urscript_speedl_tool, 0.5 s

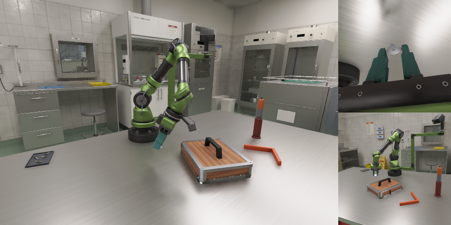R -40 302 671, -43 90 4, -21 -6 -98, 28. Camera 386, 0 25 97, 100 -1 0

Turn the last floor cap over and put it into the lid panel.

speedl(in_tool([0.051, -0.160, -0.069, 0.13, 0.67, 0.45]), a=5)
rq_move(186)
